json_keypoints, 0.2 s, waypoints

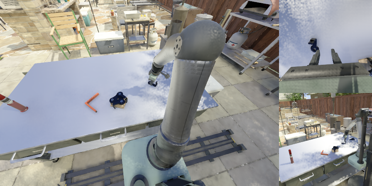R 511 -97 106, 18 2 -98, -71 69 -12, 38. Base. Head -13 52. Camera 6 133 651, 60 -14 -78, -23 -97 0
{"arm": {"points": [489.1, -100.3, 223.7, 531.8, -117.5, 109.2, 490.6, -77.3, 102.5]}, "base": [0.0, 0.0, 0.000], "head": [-0.234, 0.902]}

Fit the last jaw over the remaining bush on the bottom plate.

{"arm": {"points": [501.1, -151.2, 218.7, 543.0, -161.4, 103.0, 507.2, -116.0, 100.5]}, "base": [0.0, 0.2, 0.000]}
